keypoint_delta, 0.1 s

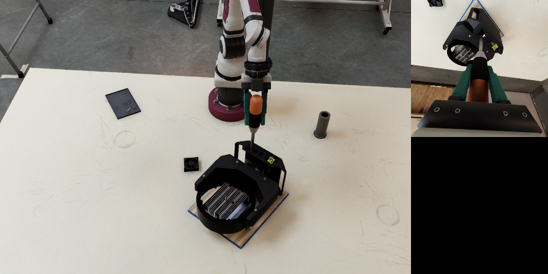R 139 981 974, 0 89 -46, 100 0 0, 35. Camera 1267, 0 73 68, 100 0 0

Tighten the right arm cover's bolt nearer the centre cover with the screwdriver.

R494490497510500500491500500
